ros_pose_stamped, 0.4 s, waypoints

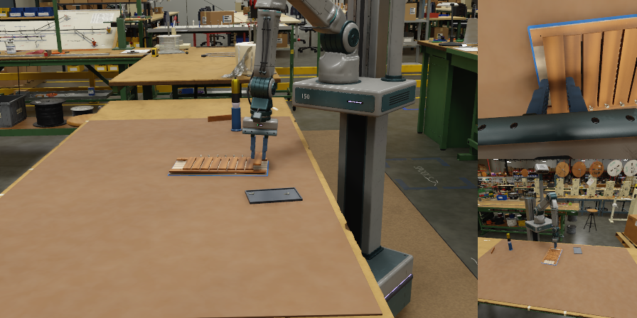R 467 -51 47, 4 -5 -100, 58 -81 7, 24. Base. Camera 1824 1026 547, -73 -62 -28, -65 76 -2
pose: {position: {x: 0.4670, y: -0.0513, z: 0.0466}, orientation: {x: 0.952, y: 0.303, z: 0.011, w: 0.032}}
gripper: {position: 0.0244}
base: {forward: 0.0000, left: 0.0000, turn_left: 0.000}

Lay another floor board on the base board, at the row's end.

pose: {position: {x: 0.4672, y: -0.0506, z: 0.0403}, orientation: {x: 0.952, y: 0.305, z: 0.013, w: 0.031}}
gripper: {position: 0.0202}
